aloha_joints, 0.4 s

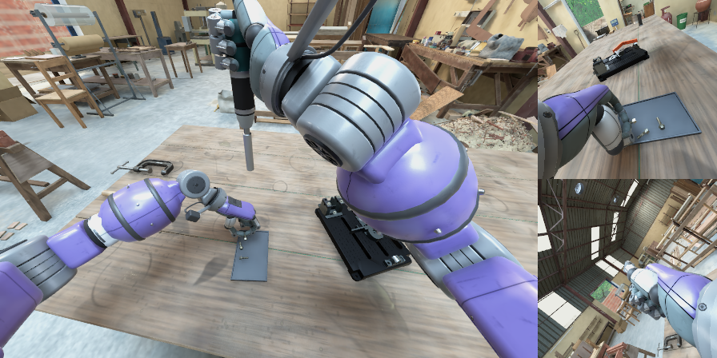R joints 89 12 -47 128 17 -54 130, 439 161 510, 1 99 14, 99 -3 14, 0, tips 54 100 78, 22 35 61, 5 32 59, -11 29 55. L joints 64 48 -47 100 86 -66 -32, 451 136 27, -19 -8 -98, -38 92 0, 0, tips 18 -39 106, 19 -54 107, 7 -45 63, -10 -43 57. Torso joints 390. Base. Head 10 42. Camera 182 15 516, 73 13 -67, 18 -98 0
[1.122, 0.838, -0.819, 1.741, 1.502, -1.153, -0.554, 0.00, 0.018, -0.039, 0.106, 0.019, -0.054, 0.107, 0.007, -0.045, 0.063, -0.010, -0.043, 0.057, 1.560, 0.212, -0.825, 2.230, 0.300, -0.935, 2.274, 0.00, 0.054, 0.100, 0.078, 0.022, 0.035, 0.061, 0.005, 0.032, 0.059, -0.011, 0.029, 0.055, 0.390, 0.000, 0.000, 0.000, 0.178, 0.734]

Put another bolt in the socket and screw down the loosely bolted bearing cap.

[1.083, 0.802, -0.771, 1.744, 1.601, -1.111, -0.457, 0.00, 0.018, -0.042, 0.104, 0.020, -0.050, 0.105, 0.007, -0.045, 0.063, -0.010, -0.043, 0.057, 1.565, 0.214, -0.826, 2.230, 0.306, -0.939, 2.272, 0.00, 0.054, 0.100, 0.078, 0.022, 0.038, 0.060, 0.005, 0.036, 0.056, -0.011, 0.032, 0.051, 0.390, 0.000, 0.000, 0.000, 0.177, 0.734]
